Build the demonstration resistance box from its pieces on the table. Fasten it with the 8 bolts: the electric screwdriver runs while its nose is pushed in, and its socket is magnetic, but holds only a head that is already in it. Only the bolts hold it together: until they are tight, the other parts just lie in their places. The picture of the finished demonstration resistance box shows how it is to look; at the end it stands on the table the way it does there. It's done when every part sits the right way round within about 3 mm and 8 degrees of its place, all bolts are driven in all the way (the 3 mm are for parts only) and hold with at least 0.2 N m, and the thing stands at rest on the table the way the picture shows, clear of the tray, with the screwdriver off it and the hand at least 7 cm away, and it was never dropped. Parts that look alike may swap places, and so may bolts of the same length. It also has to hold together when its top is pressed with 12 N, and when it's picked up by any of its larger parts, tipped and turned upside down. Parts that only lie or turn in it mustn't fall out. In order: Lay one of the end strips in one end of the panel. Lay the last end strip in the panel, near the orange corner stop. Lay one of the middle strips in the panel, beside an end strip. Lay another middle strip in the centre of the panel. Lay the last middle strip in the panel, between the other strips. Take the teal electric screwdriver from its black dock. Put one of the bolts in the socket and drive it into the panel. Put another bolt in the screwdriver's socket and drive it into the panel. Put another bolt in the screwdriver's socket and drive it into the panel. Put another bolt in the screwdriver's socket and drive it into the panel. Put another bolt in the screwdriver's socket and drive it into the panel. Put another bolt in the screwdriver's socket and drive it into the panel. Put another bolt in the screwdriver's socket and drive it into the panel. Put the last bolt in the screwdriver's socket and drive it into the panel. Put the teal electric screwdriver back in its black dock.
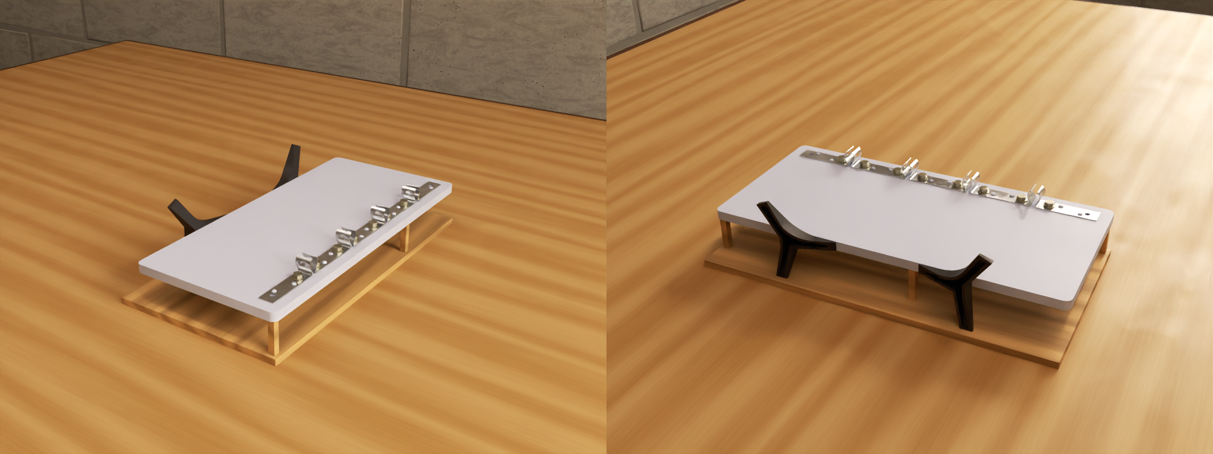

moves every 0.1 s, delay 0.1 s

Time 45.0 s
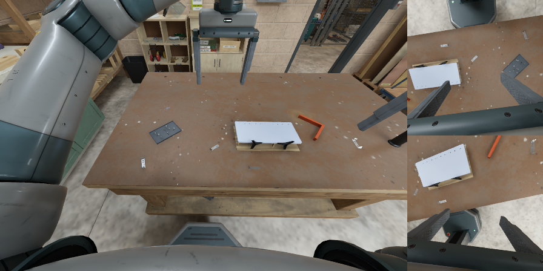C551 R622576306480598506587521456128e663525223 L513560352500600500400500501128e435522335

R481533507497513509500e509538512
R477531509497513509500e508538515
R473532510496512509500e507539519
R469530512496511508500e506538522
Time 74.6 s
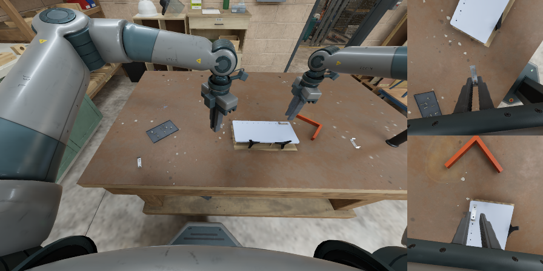C551 R605617375503600499496499400023e641529300 L511605342499600500559501419013e429526335

B500443499
R501499499 B500438499
B500435499
B500436499
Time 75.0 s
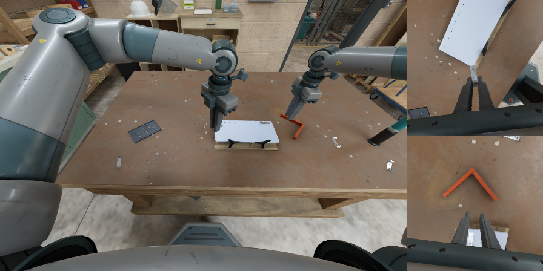C551 R605618375502600499496499400023e639529300 L511605342499600500559501419013e428526335

R498498499 B500440499
B500447499
B500456499
B500466500
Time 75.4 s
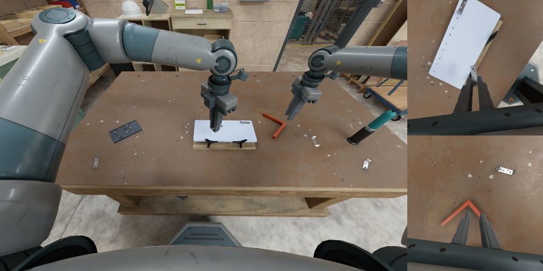C551 R604618375501600499496499400023e638529300 L510605342498600500559501419013e426526335

B500479500
hold
L497499499500500499500
L497499499
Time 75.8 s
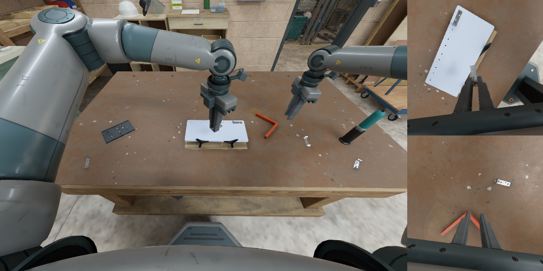C551 R604617375502600499496499400023e639529300 L510605342499600500559501419013e427526335

hold
hold
hold
hold
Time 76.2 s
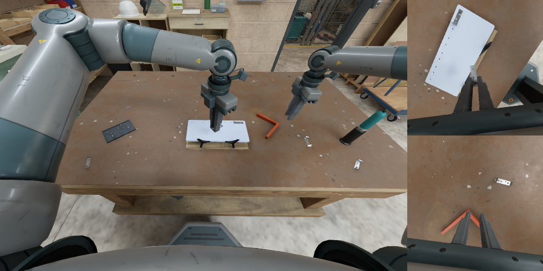C551 R604618375502600499496499400023e639529300 L511605342499600500559501419013e427526335

hold
hold
hold
hold
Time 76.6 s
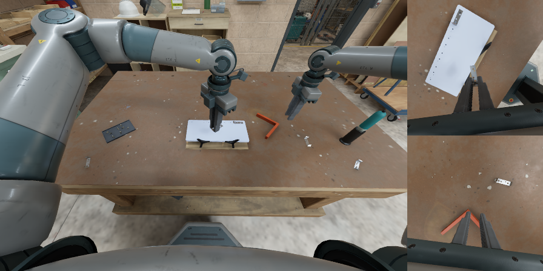C551 R604617375502600499496499400023e639529300 L511605342499600500559501419013e427526335

hold
hold
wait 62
R500499498500501500505
R504500495500505500500
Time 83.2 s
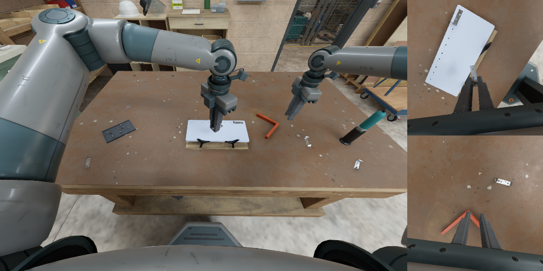C551 R604618375502600499496499400028e639529300 L511605342499600500559501419013e427526335

R509501490500510500500
R516502484501518500500
R523503478501525500500
R531504469501533500500e526514469
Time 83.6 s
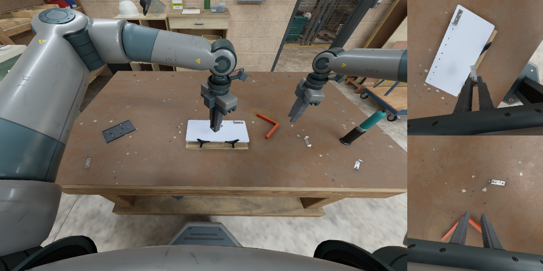C551 R609619370502600499478500402028e643530295 L511605342499600500559501419013e427526335

R539505463500539500500
R543506459500543500500
R544506458500545500500
R543505459501545500500
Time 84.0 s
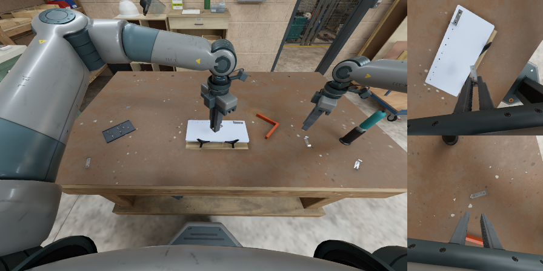C551 R624621357501600499434500424028e654536280 L511605342499600500559501419013e427526336

R543505459501546500500e523521453
R543506460500546500500
R544507460500546500500
R543507461500545500500
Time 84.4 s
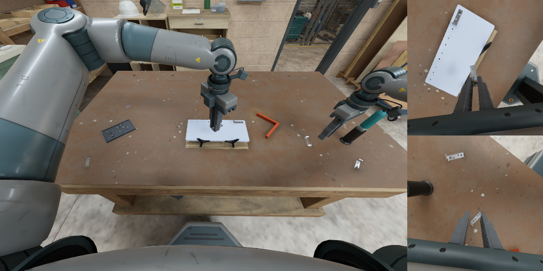C551 R639622344500600500404500470028e662542263 L511604342499600500559501419013e427526335

R542507460500545500500
R541507461500545500500
R541506461500545500500
R539506460500545500500
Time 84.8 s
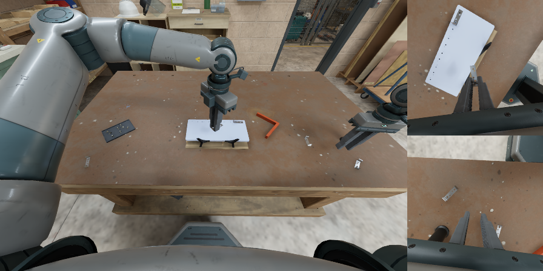C551 R654625331499600500403499524028e666549247 L511604342499600500559501419013e427526336

R537507461500543500500
R532512467499536500500
R525516475499527500500
R515518486499516499500
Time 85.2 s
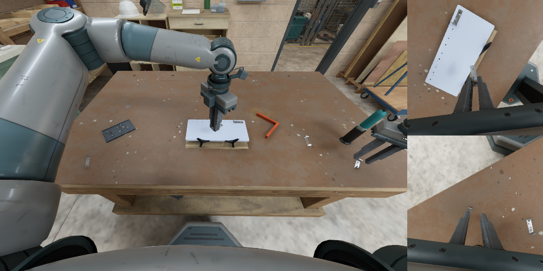C551 R666630320499600500424499565028e667555235 L510604343499600500559501419013e427526336

R507516493500507499500
R501510497
hold
hold
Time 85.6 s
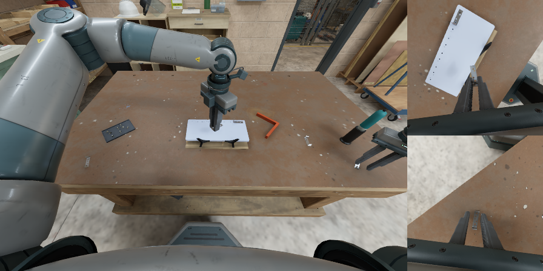C551 R668634318499600500428500569028e667555233 L510604343499600500559501419013e427526336

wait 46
R499499500
R498501500
R496505501
R496509500
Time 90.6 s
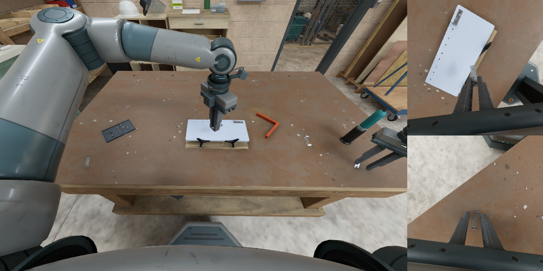C551 R667635318500600500428500569028e667555234 L511604343499600500559501419013e427526336

R496511499
R498509499
R499506499
hold
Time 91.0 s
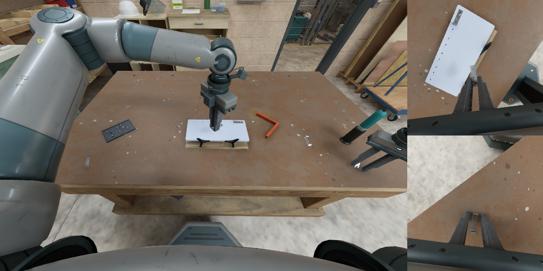C551 R667639318500600500428500569028e667555234 L510604343499600500559501419013e427526336

hold
hold
R499499499500500500482
hold
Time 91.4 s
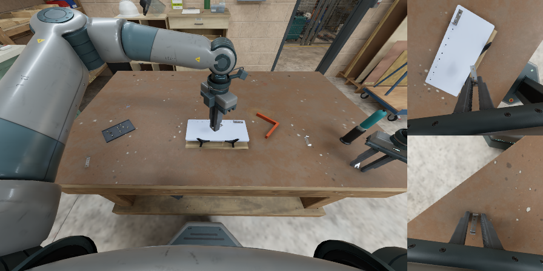C551 R667639318500600500428500569023e667555234 L510604343499600500559501419013e427526336

hold
R499498499
R499498499500500500497
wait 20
R499494499 L496498499
R498488499 L491496499
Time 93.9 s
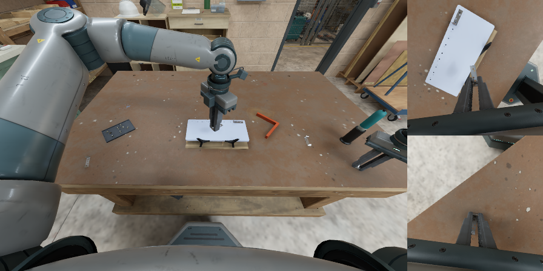C551 R667639318499600500428500569013e667555234 L510604343499600500559501419013e427526336

R490478502500501500500 L481493499
R479471507500503500500 L470490498
R465474514500506500500 L459488499
R453481521500508500500e499485528 L452487499
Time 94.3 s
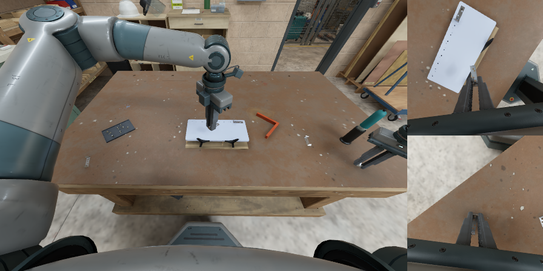C551 R661631320499600500430500572013e667554236 L502601342499600501559501419013e417525334

R444489525500510500500 L451487500
R439492527500510500500 L455488500
R436493526500510500500 L465491500
R435493525500510501500e491482547 L476493499
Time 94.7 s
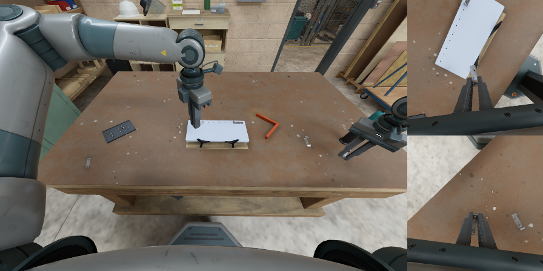C551 R644629328500600500438500578013e666550249 L488599342500600501559501419013e403524329

R435493524500510501500 L487495499
R435494523500511501500 L494497499
R436494523500510500500e482482552
R437493524501510500500 Le501500500
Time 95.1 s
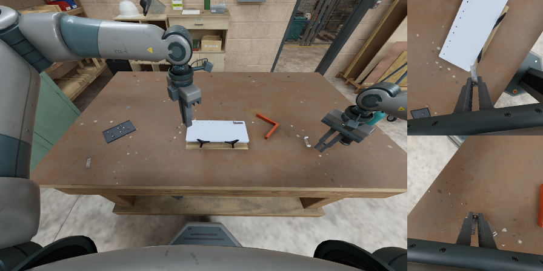C551 R622628336500600499448501586013e661544266 L484598342499600500559501419013e400524328

R438492526501510500500e475482555
R438492527500511501500 L499498499
R438494527500510501500
R438492527500510501500
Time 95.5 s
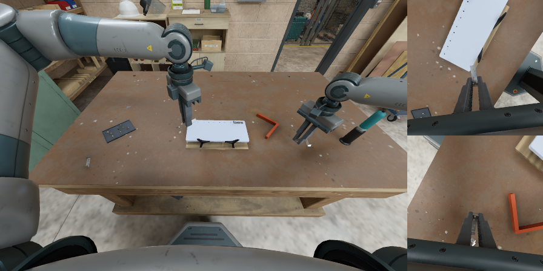C551 R598625347500600499461501592013e652537285 L484597342499600500559501419013e401523328

R437492526501510500500e462487552
R437493525501511500500
R438493525501511500500
R439492525500510501500
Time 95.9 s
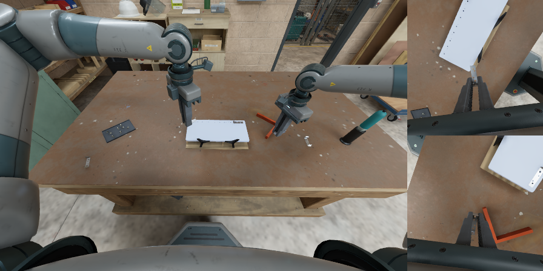C551 R579622354500600500471500596013e638533302 L484597342499600500559501419013e401523327

R439492526500510501500e453492544
R438492527501510501500
R438492526501510500500
R437492524501510500500
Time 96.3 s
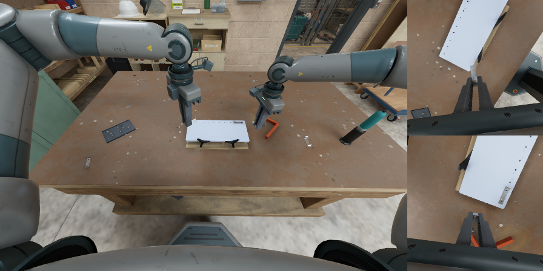C551 R558621364500600499483501599013e622531317 L484597342499600500559501419013e401523328

R437492523501510500500
R437492523501510500500
R444500520500509500500e447502526
R456510517500508500500
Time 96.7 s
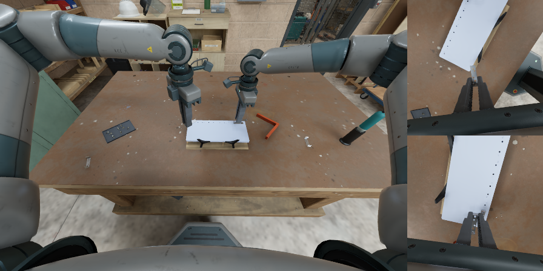C551 R536619372500600499496501600013e602530327 L484597342499600500559501419013e401523327

R473517510
R488516505501502501500
R498510501
hold
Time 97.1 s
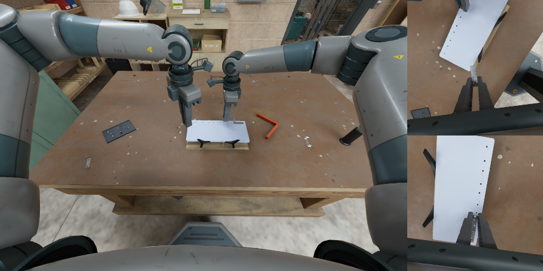C551 R527624376500600499501501600013e596533331 L484598342499600500559501419013e401523327

R501501499
hold
hold
hold
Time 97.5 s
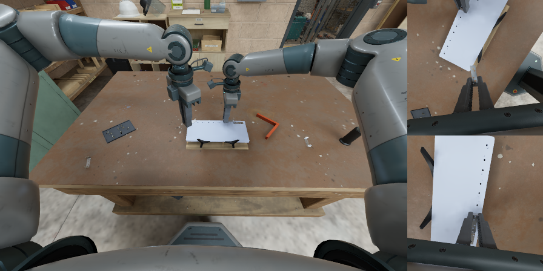C551 R527625376500600500501500600013e596534331 L484598342499600500559501419013e401523327

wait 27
R499500500501500501500
R498501500501500503500
R499502500
R500504500
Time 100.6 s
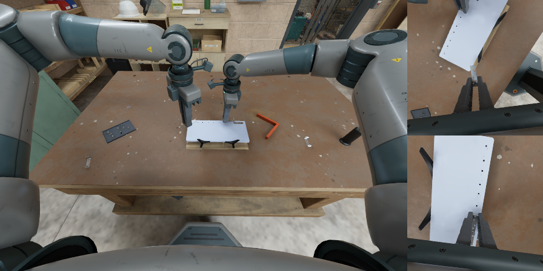C551 R527625376497600500501500600013e597534330 L484598342499600500559501419013e401523327

R500505500
R500506499
R499505499
hold
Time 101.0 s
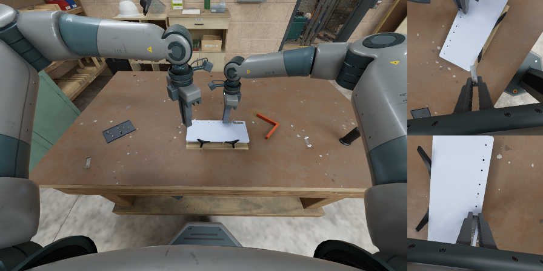C551 R527627376497600500501500600013e597536331 L484598342499600500559501419013e401523327

R500500499
hold
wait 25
R500502499
R500504498
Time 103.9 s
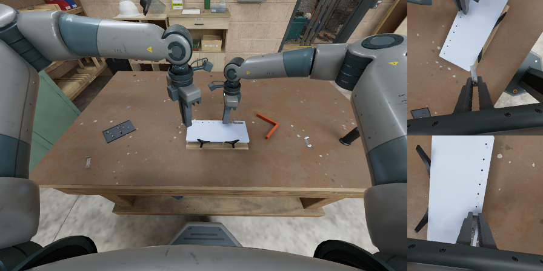C551 R527628376497600500501500600013e597536331 L484598342499600500559501419013e401523327

R500504498
R500501499500500500514
R500499499500500500510
hold
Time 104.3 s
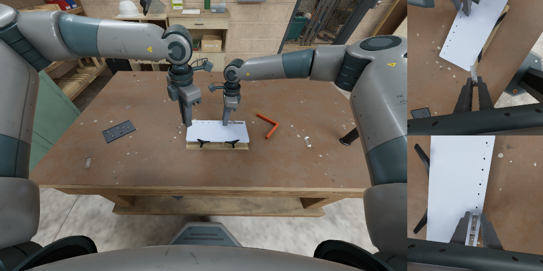C551 R527629376497600500501500600023e597537331 L484598342499600500559501419013e401523327

hold
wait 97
R500497499501500500505 L500500500500498500500
R500491498 L501501502500493500500
R504483497500499500500 L502503505500486500500
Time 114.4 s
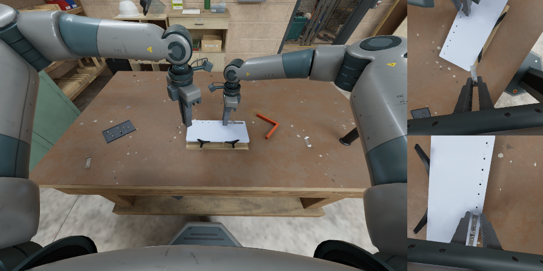C551 R527629376497600501501499600028e597536331 L484598342499600500560501420013e401524327

R512475494500496500500 L503505509500476500500
R526476492500491500500 L504507513500468500500
R541486491501484500500 L505508517501461500500
R553498489500480499500 L506509519501458500500e510500504
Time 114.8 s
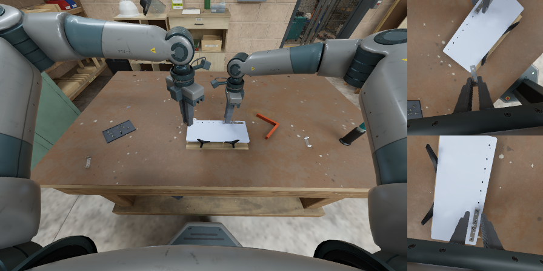C551 R532621374497600501495499600028e605532327 L485600346499600499580500441013e403524328

R559505487500477499500 L506511520501456500500
R560506484500477499500 L505512520501456500500
R558505482500476499500e544505472 L504512520501456500500
R557503481500477499500 L504511520501456500500
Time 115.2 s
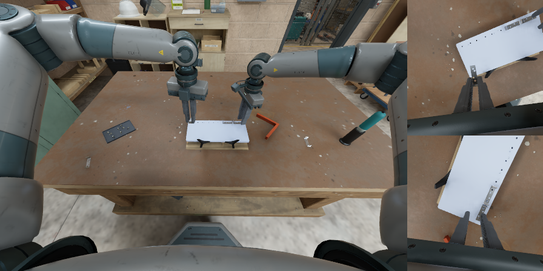C551 R552623370497600501468498595028e621535318 L486604353499600500599501489013e407524330

R557501482500477499500 L504511520501456500500
R559501482500477499500 L505510520501455500500
R561502482500476499500 L506510520501456500500e515502504
R561503481500476499500e536507463 L506511521501456500500
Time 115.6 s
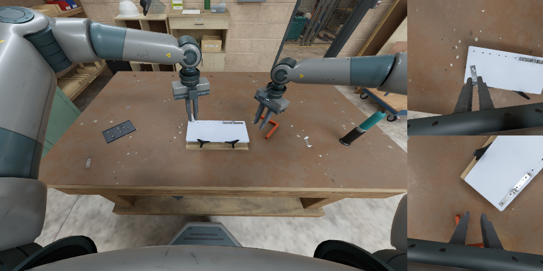C551 R575624364498600500440498580028e636536306 L489609361499600499588501548013e411525332

R559503481500477499500 L505511522501456499500
R557503481500477499500 L504511522501455499500
R556503482500477499500 L503511521500455499500
R558503483500476499500 L503512521500456500500
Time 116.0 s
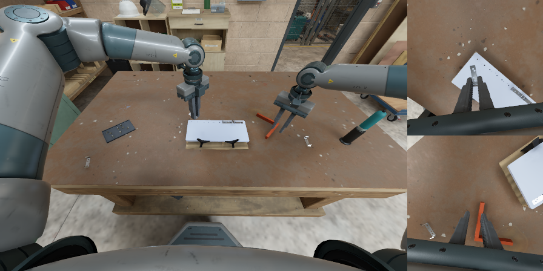C551 R593625359498600500422498563028e648539292 L490612368500600500557500582013e415526333

R559503483500477499500e523508464 L504514521501457500500
R559504483500477499500 L503519518501462500500
R558504484500477499500 L502526511501473500500
R553507485500478499500 L501527505501484500500
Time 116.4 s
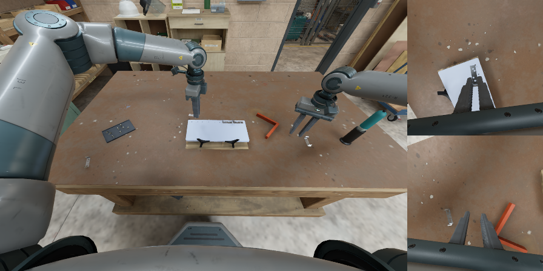C551 R614626353498600500408499539028e656541279 L491617375500600500511500599013e420529335

R544512487500481499500 L499524502
R532517490500486499500 L500516501e505508503
R518518494500492499500
R508514498
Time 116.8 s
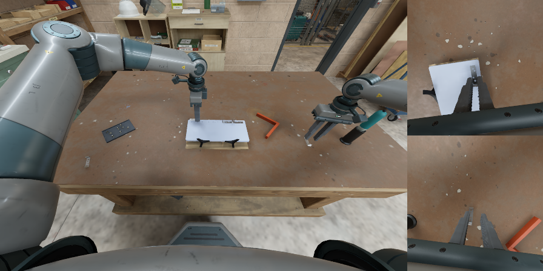C551 R629632349499600500401499517028e659545272 L492626377500600500501500600013e421533336

R502509499 L499500499
hold
R499499499500500500500
hold
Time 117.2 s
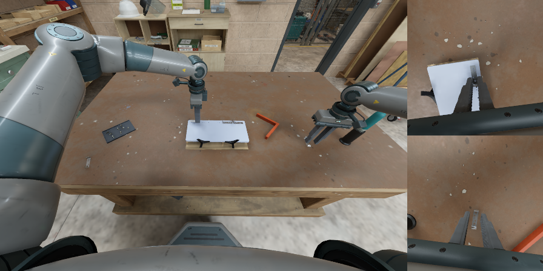C551 R630635349499600500401499516028e659546272 L492626377500600500501500600013e421533336

hold
L499499499
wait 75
R499499499 L499500499
R498501498 L499503499
R498504498 L498506500
R498508497500499500500 L498507500
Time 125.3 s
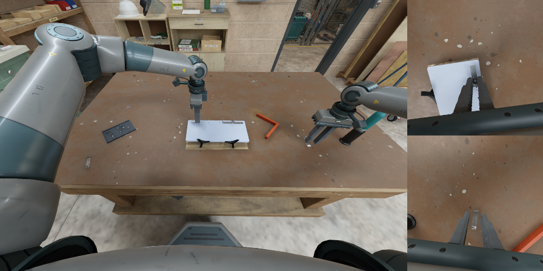C551 R630635349499600500401499516028e659546272 L492627377500600500501500600013e421533336

R498511497 L499505500
R498510498
R498508499 L500501499500500500515
L499501499500500499510
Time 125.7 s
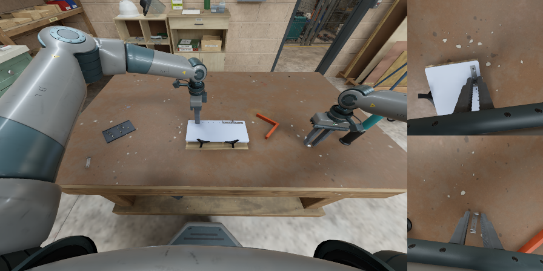C551 R629639349499600499401499515028e659547273 L492629377500600500501500600016e422534336

hold
hold
L499498499500500500500
R500498499500500500482
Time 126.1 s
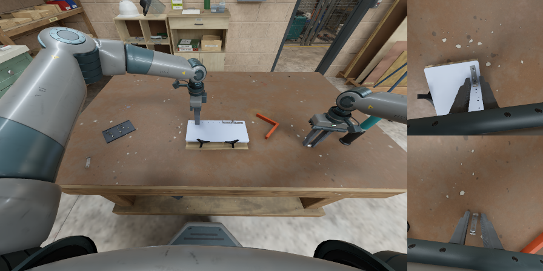C551 R629640349499600499401499515028e659548273 L491629377500600500501500600023e421535336

L500499499
hold
hold
R499499499501500500497
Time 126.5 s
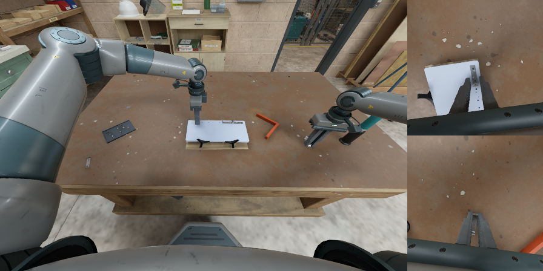C551 R629640349499600499401499515013e659548273 L492629377500600500501500600023e421534336

R499499499501500500506
hold
hold
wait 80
R499496499 L499497499500500500505
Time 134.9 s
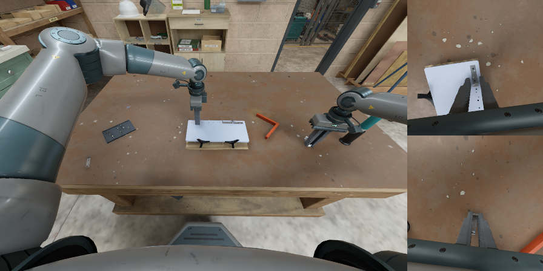C551 R629640349499600500401499515013e659548272 L492629377500600500501500600023e421534336

R499491499 L499492499
R495483500500498500500 L497484498
R487474502500495500500 L490476495500502500500
R475471505500489499500 L479474490500506500500
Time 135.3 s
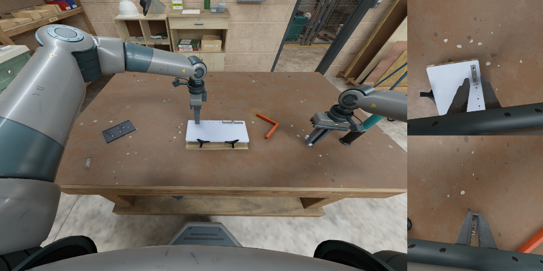C551 R628636349499600500401499513013e659547272 L491625376500600500502500600028e420532336

R459476509500482499500e488487525 L463482483500511500500
R446485512500476500500 L451493476500514500500
R438491515499473500500 L443502472500516500500
R435493516500471500500e474491544 L441505470499516500500
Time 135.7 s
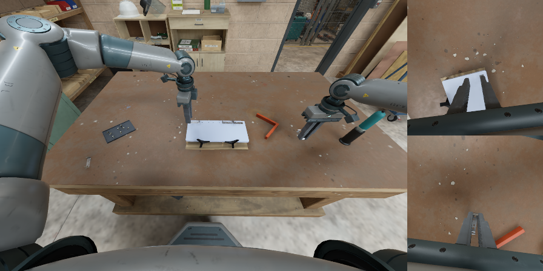C551 R612630353500600500401500488013e655543282 L477621370500600501517499599028e405529331

R433492516500471500500 L442504470499517500500e446501476
R433489516501471501500 L442503471499517500500
R435489516500472501500 L442501471499517500500
R437490516500472501500 L441503471499516500500
